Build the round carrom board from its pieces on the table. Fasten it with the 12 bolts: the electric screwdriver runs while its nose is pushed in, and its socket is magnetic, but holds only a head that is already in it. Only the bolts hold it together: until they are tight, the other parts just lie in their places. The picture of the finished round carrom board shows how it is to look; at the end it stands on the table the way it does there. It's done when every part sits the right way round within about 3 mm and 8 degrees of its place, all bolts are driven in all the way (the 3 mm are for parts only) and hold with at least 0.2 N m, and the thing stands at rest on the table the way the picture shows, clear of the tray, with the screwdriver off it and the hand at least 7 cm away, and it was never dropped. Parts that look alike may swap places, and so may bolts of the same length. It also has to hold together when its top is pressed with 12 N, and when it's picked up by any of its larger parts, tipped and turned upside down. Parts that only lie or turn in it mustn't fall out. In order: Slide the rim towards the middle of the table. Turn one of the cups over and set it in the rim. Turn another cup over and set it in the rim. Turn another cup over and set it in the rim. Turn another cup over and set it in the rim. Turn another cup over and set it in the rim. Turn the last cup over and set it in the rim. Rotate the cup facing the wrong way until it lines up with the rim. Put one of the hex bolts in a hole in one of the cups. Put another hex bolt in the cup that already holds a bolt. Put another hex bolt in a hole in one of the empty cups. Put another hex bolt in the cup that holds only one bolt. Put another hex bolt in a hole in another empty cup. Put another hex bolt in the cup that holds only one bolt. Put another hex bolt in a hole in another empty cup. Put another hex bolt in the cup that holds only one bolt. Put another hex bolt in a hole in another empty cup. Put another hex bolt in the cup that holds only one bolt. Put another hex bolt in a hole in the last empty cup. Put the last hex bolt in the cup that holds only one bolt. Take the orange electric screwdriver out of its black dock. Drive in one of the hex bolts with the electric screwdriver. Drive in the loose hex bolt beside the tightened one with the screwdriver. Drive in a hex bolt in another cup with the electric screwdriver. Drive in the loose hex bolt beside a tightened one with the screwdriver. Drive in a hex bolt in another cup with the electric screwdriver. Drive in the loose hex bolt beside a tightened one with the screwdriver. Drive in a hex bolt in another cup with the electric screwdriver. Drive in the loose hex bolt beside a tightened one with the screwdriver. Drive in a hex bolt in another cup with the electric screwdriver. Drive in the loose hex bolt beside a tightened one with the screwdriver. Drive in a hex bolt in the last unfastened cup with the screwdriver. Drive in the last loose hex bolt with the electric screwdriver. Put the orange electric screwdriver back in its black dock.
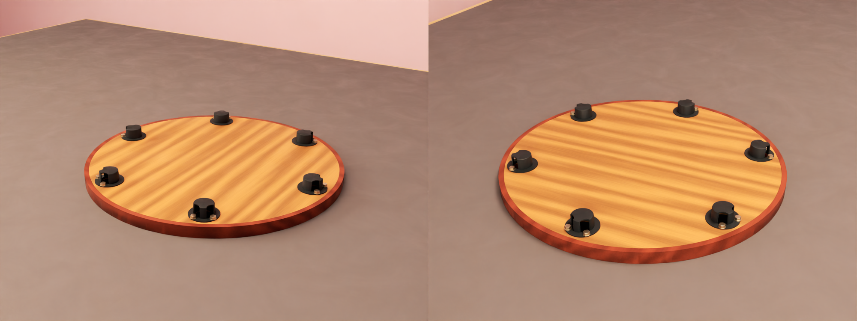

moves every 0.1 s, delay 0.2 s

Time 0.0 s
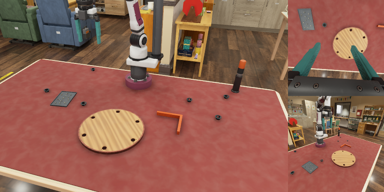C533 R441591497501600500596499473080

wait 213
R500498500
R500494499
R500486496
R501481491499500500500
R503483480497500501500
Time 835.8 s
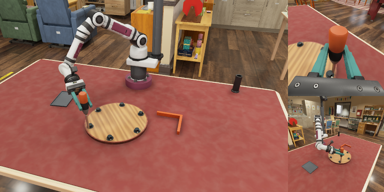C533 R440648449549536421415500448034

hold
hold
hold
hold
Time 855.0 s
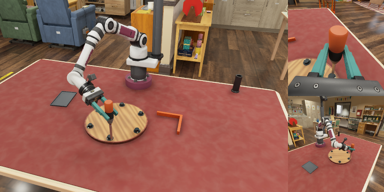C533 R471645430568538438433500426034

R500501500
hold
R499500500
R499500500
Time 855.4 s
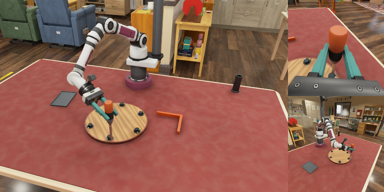C533 R471646431568538438433500426034

R500500501
R501500501
hold
hold
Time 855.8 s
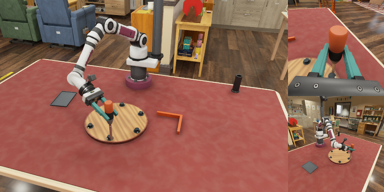C533 R471646431568538437433500426034

hold
R500500500
hold
hold
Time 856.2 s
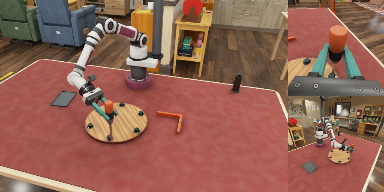C533 R471646431568538437433499426034

hold
hold
R499500500
hold
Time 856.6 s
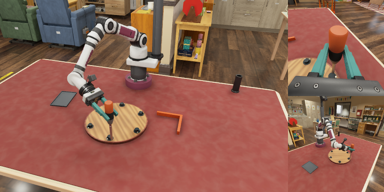C533 R471646431568538438433500426034

R499499500
hold
R499499500
R499500500
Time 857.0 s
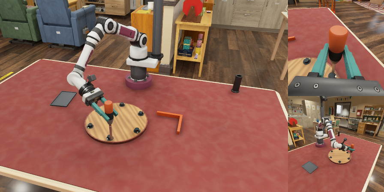C533 R470646431568538438433500426034

R500501500
R501501500
R501502500
hold
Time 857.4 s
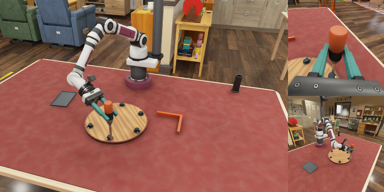C533 R470647431568538438433500426034

R500503500
hold
R500503500
R501504500
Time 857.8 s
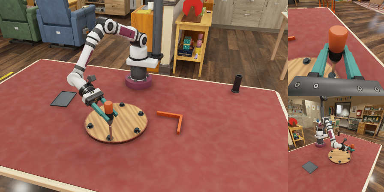C533 R470647431568538438433500426034

hold
hold
hold
hold
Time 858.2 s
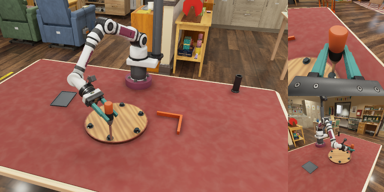C533 R470647431568538438433500426034

hold
hold
hold
hold
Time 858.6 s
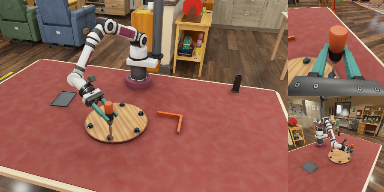C533 R470647431568538438433500426034

hold
hold
hold
hold
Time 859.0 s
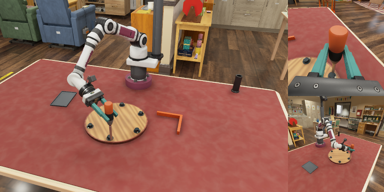C533 R470647431568538438433500426034

hold
hold
hold
hold
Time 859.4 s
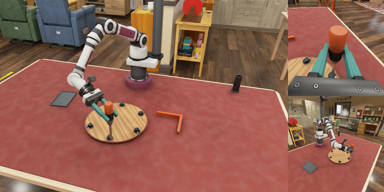C533 R470647431568538438433500426034

R500501500
R500499500
R500498500
R501498500
